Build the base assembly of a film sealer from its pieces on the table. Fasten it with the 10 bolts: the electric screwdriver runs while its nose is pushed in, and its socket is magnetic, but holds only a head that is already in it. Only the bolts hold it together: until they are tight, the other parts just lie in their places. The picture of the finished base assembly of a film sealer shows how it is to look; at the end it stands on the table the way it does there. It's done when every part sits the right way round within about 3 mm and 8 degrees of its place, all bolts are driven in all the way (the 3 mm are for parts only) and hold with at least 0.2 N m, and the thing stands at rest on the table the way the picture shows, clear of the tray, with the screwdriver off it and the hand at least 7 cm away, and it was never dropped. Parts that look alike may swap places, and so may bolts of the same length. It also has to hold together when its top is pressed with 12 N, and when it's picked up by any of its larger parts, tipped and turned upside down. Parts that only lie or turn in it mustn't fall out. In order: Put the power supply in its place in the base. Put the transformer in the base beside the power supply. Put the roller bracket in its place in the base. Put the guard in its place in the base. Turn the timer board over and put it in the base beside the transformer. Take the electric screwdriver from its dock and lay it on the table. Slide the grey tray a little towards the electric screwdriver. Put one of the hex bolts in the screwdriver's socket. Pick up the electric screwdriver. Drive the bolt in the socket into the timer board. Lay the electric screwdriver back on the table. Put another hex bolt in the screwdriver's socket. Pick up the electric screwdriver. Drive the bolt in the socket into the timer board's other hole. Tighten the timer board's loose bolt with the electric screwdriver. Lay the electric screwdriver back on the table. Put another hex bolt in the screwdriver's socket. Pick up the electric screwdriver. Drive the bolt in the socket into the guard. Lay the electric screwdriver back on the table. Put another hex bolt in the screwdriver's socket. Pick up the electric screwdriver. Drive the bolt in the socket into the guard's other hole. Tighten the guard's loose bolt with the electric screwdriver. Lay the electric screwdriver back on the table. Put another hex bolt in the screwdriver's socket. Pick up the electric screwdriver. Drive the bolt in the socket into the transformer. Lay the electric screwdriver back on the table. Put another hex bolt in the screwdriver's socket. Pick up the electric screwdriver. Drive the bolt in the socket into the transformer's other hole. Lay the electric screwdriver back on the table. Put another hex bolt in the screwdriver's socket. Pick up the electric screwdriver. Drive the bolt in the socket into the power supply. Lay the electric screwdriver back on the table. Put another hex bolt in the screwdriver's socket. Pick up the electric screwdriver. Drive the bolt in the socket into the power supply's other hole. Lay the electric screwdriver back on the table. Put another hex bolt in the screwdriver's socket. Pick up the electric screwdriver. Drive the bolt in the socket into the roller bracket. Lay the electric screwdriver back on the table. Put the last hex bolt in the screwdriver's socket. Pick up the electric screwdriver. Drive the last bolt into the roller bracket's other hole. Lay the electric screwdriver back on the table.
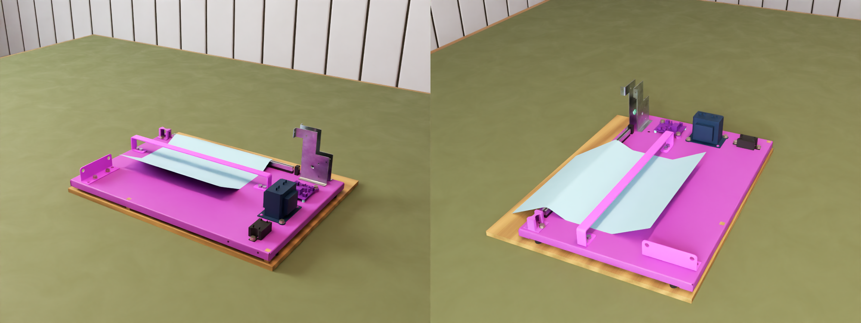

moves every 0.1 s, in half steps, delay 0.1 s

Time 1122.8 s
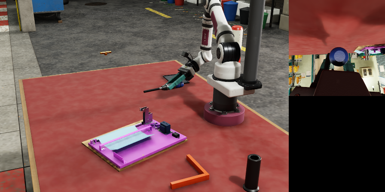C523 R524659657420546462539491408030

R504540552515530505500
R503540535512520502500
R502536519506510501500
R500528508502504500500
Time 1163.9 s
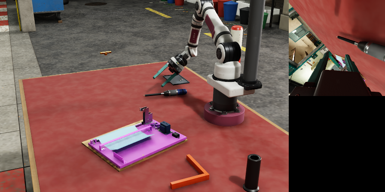C523 R515653663429543444569559457045

R525510505466548479500
R527512506466548479500
R529516506464548478497
R527520506463546480500
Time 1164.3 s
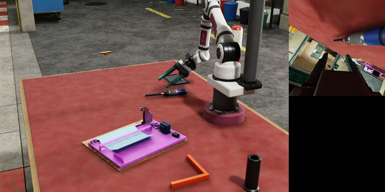C523 R521656665418542462553533422046

R525522505465546481500
R522520504471540482500
R520516502475532485500
R516512501480524490500
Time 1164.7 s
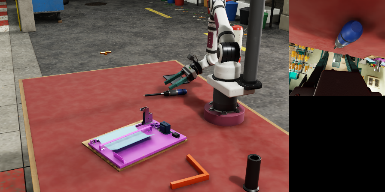C523 R526660666414545477529507405046

R512508500487518493500
R506506501495510497500
hold
R500500500
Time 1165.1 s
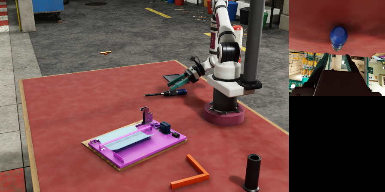C523 R527661666413546482521501402046

hold
hold
hold
hold
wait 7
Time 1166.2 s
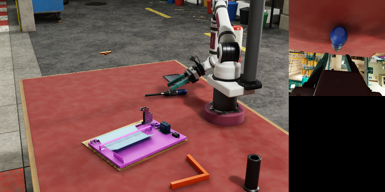C523 R527661666413546482521501402046

hold
hold
hold
hold
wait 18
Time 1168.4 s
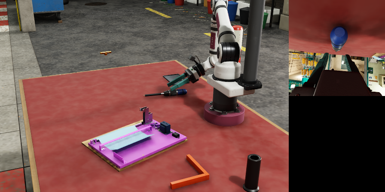C523 R527661666413546482521501402046

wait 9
R500504500
R500508502
R500514502500498498500
R500520502
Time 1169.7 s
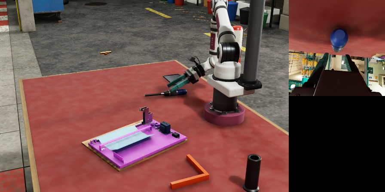C523 R527664666414547481522501402046

R500526502500498500500
R500528500500500500503
R500524500500500500500
R500518500500500500494
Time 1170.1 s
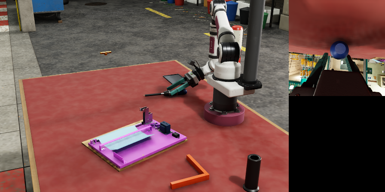C523 R527668666414546480522501403049

R500512500
R500508500
hold
hold
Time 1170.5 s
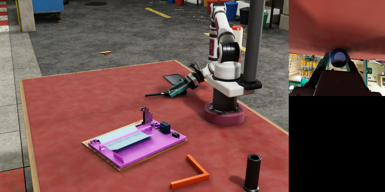C523 R527670666414546480523501403042

R500500500500500498460
R500500500500500500460
R500500500500500500471
hold
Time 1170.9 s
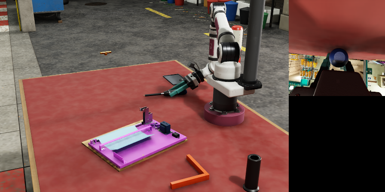C523 R527670666414547480523501403030

hold
hold
hold
hold
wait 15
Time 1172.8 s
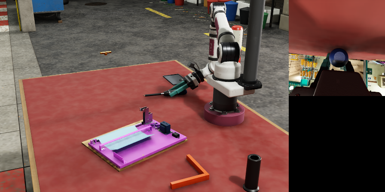C523 R527670666414547480522501403030

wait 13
R500498502
R500494502
R500484500
R501474496
R502464488498496500500
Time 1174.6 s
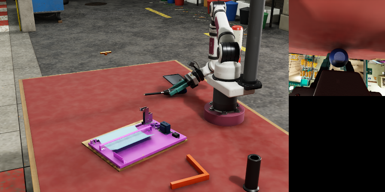C523 R527667666414547481522501403030

R500454480498492498500
R497444467499488496500
R493438454497482493500
R492436441498478489500
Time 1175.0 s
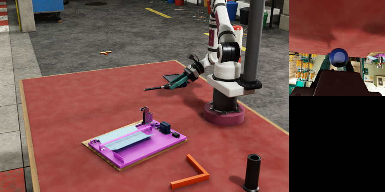C523 R527656659418551473530499405030

R490434429497474487500
R489434422497470483500
R491436423498466479500
R491438423501466476500
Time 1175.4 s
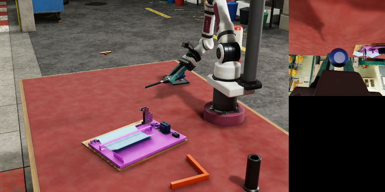C523 R525643644433561458549493413030

R492438421503466474500
R493440417506464471500
R493444415509464467500
R495448413513464466500
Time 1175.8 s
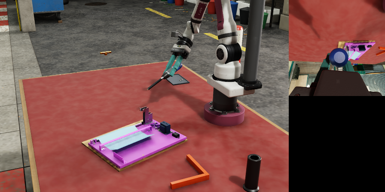C523 R523631626462577449566484427029

R498450412517464465500
R497454414521466466500
R501460416526466464500
R503468417531468468500
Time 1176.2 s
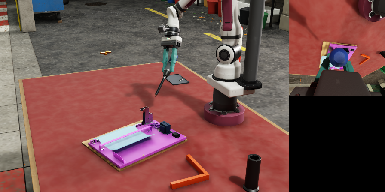C523 R523622608497591459578476442030

R501474414535468470500
R502480413538470475500
R504484411541472480500
R508492410542472486500
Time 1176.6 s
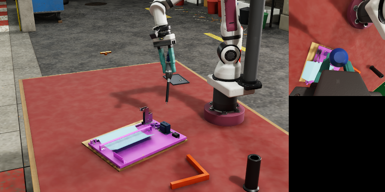C523 R524617590521597491585477453030

R510502410541474490500
R514510411538476496500
R519514410535478501500
R520520412530480504500
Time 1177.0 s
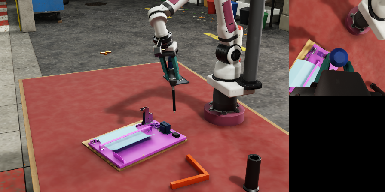C523 R528619569522593528593489465029

R517528420525482505500
R512534431521484506500
R508538440515488507500
R508538453509492506500
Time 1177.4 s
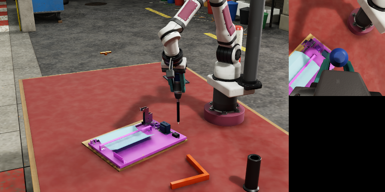C523 R530626556514589543596497473030

R506534469504496503500
R506526483502498500500
R501518494500498500500
R500510500
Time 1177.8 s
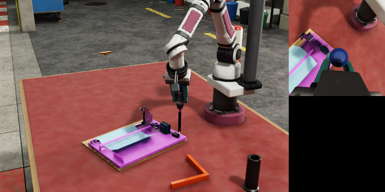C523 R531632552512588545597499476030

hold
hold
hold
hold
hold
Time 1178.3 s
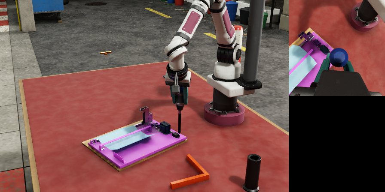C523 R531632552512588545597499476030

hold
hold
hold
hold
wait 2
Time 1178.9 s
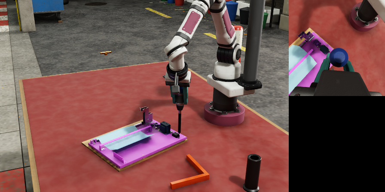C523 R531632552512588545597499476030

hold
hold
hold
hold
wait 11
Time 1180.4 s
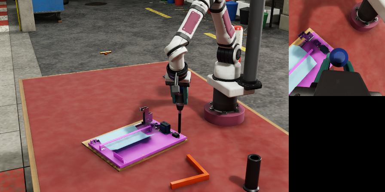C523 R531632552512588545597499476030

hold
hold
hold
hold
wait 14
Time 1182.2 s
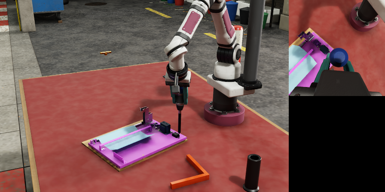C523 R531632552512588545597499476030

R498500500
R498504500
R498508500
R498510500
R498510502
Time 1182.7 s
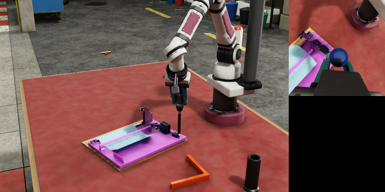C523 R530634552512588545597499475030

R498506502
hold
hold
hold
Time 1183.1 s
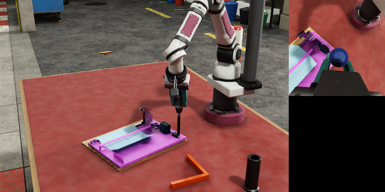C523 R530635552512588545597499476030

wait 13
R502500500
R504500501
hold
hold
hold
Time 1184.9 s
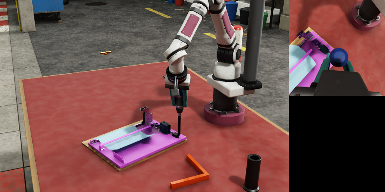C523 R531635553512588545597499476030

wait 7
R500500500
R500504500
R500506500
R500506500
hold
hold
